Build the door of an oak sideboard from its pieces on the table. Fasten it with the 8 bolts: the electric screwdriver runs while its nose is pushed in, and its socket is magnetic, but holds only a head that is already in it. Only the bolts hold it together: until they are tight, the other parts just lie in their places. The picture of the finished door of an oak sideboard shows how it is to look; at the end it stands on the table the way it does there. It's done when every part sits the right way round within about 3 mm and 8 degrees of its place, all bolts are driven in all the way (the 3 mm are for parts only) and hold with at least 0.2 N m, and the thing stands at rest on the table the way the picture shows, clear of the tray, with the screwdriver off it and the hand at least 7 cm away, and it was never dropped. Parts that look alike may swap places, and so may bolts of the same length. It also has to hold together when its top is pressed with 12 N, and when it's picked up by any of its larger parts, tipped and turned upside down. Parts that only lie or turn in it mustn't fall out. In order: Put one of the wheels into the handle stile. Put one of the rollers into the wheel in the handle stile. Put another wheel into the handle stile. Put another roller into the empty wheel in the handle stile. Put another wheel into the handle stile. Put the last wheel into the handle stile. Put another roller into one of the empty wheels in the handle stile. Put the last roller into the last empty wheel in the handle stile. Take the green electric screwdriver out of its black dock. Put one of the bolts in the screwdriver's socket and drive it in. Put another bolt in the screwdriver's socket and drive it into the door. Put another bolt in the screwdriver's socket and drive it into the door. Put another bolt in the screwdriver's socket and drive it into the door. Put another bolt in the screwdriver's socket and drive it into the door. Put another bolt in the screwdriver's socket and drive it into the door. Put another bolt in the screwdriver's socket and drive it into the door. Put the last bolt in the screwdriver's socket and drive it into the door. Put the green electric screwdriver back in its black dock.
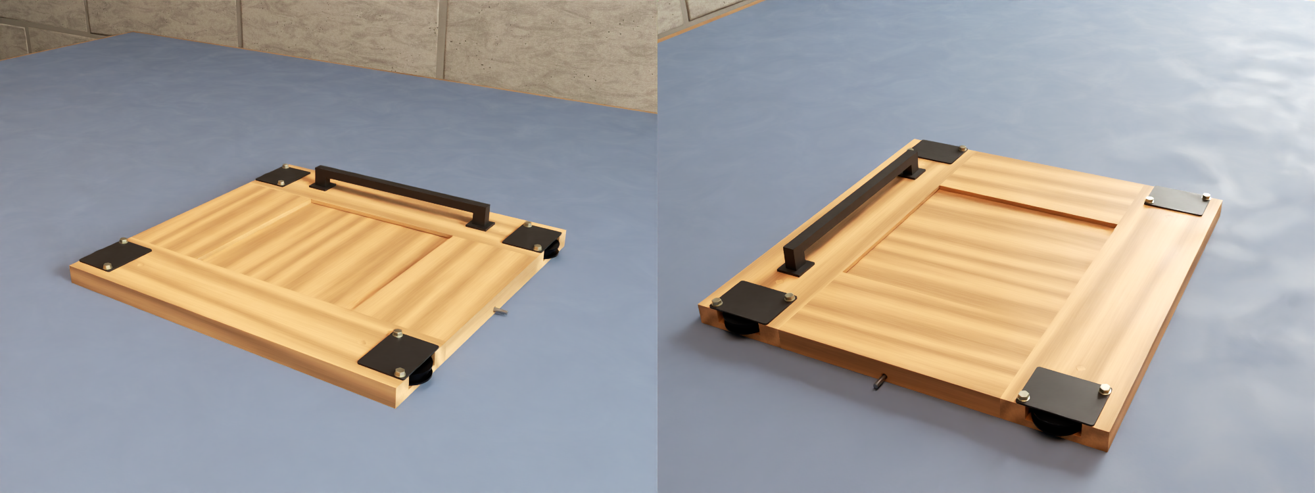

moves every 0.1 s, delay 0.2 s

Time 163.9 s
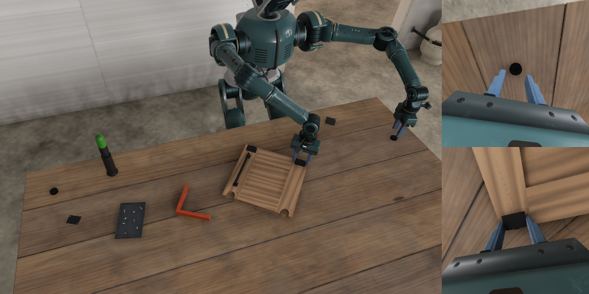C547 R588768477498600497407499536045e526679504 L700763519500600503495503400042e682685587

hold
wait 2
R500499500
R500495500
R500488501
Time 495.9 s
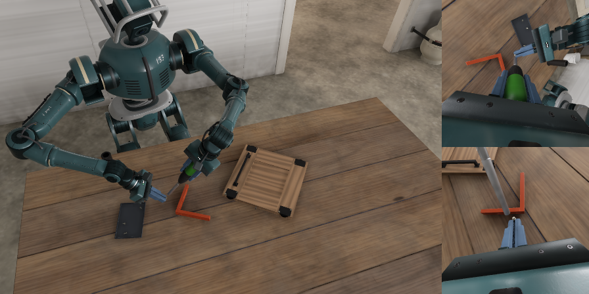C547 R449756422567574500499501400002e342693431 L473723424449586499431460560032e515688496

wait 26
L499500499
L498500498
L497501497
L496502496
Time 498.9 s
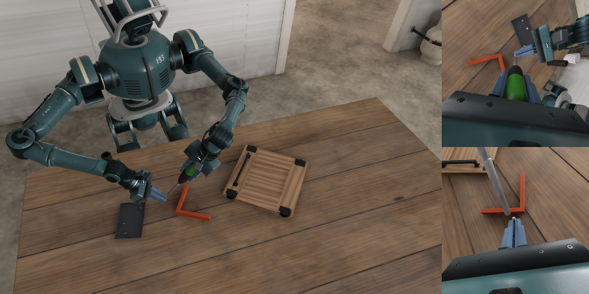C547 R449756422567574500499501400002e342693431 L473723423449586499431460560032e514688495

L497502496
L498502497
L499503499
L499503500
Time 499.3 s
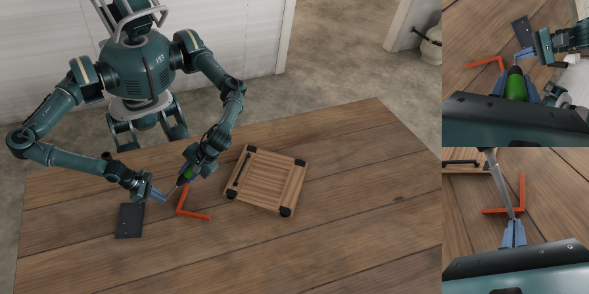C547 R449756422567574500499501400002e342693431 L471725422449586499431460560032e512688494

L499502500
R500499500 L499501500
L499501500
hold
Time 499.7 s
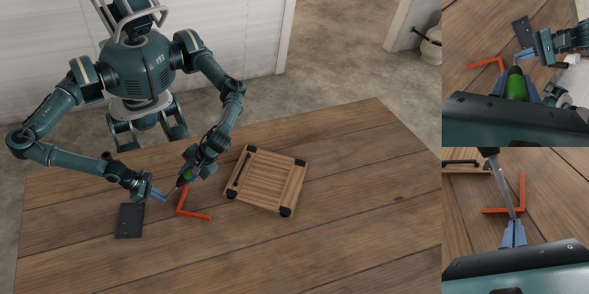C547 R449756422567574500499501400002e342693431 L471726422449586499431459560032e512689494

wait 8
R500500500500499500514
R500500500500499500510
hold
hold
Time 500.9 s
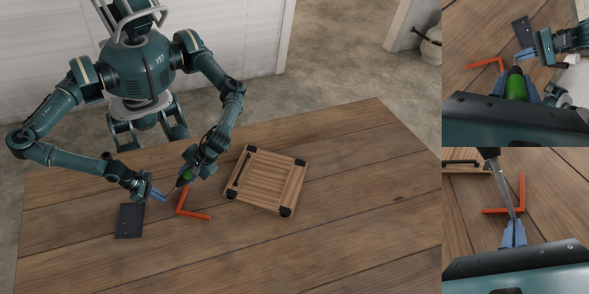C547 R449756422567574500499501400007e342693431 L471726422449586499431459560032e512689494

hold
hold
hold
hold
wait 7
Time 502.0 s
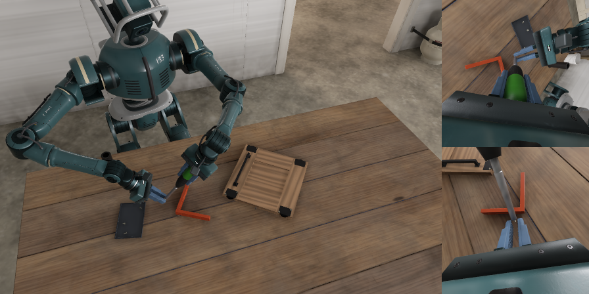C547 R449756422567574500500501400012e342693431 L471726422449586499431460560032e512689494

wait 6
R499498501 L501497500
R497497500 L502495500
R493495499500501502500 L505491502
R489494497501502504503 L510487504500500499500
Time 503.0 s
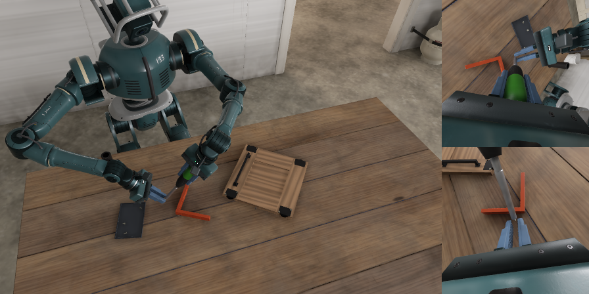C547 R449756422567574500500501400012e342693431 L471726422449586499431460560032e512689494

R483494495502503507500 L515484510500500497500
R478495492503504510495 L519483517500500496500
R474499489504506514500 L524483524500500495500
R471502487504507516500 L529485529500500494500
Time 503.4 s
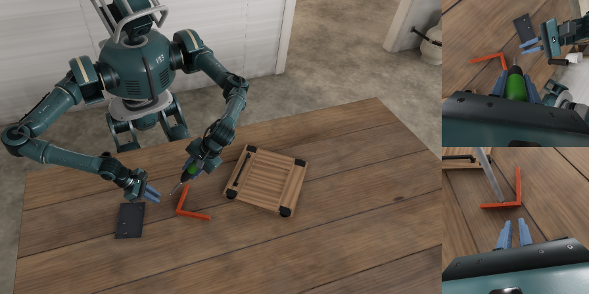C547 R443753420561579500496503400015e339691432 L476720425452588499429462560032e515686496

R469505487504507516500 L531490534500500493500
R470507488504507516500 L531494536500500493500
R471508488503507517500 L531497537500500493500
R473509487502507516500e508492496 L531499538501500493500
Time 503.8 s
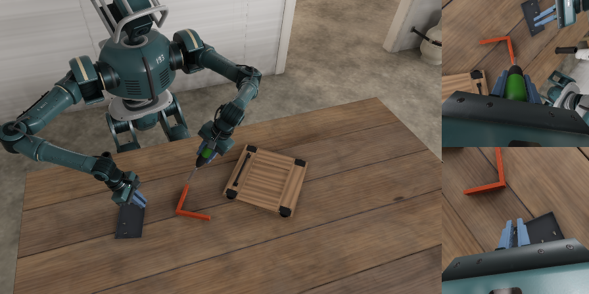C547 R430754415541591500484507401010e338688433 L489715438461592498426470560032e527684506

R472513487502508516500 L530500540501500492500
R473515487502508516500 L528501540500500492500
R477515489501507514500 L528503540500500493500
R482513491500506512500 L529505539501500493500
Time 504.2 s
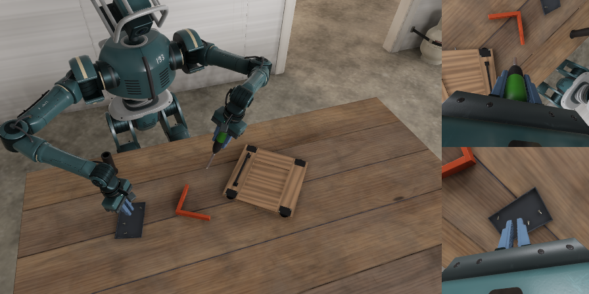C547 R418759409518598500472505404010e340685432 L502715455472596498422479559032e538683521

R488510494500504509500 L528507538501500493500
R493507497500502505500 L527508537500500492500
R496504499500501502500 L528509538500500492500
L526511538501501493500
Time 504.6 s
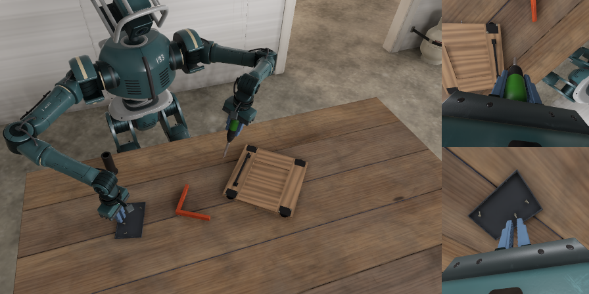C547 R411764406502600500464501407010e344686430 L515717472483599498420488559032e545683538

L524514537501500493500
L522517533500500493500
L519517528500500494500
L516516522501500495500
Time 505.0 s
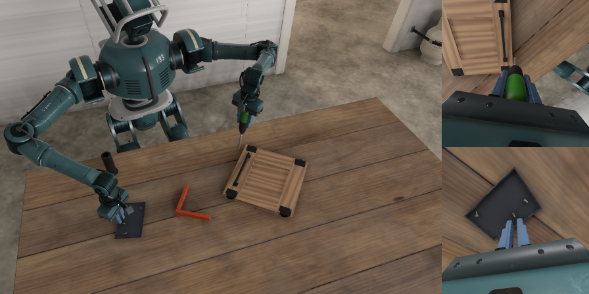C547 R411765406501600500463500407010e344686430 L526723489495600498420497559032e548685556

L510512514500500496500
L505508509
L502503504500500499500
L501500501
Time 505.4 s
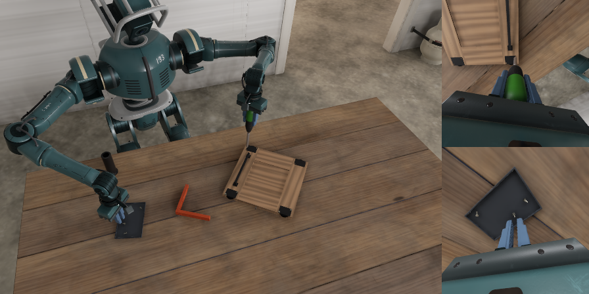C547 R411765406501600500463500407010e344686430 L532730497502600497420503559032e547686569

hold
hold
hold
hold
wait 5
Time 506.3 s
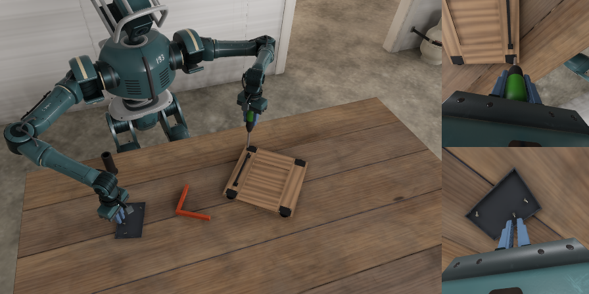C547 R411765406501600500463500407010e344686430 L532730498502600498420503559032e547686570

hold
hold
hold
hold
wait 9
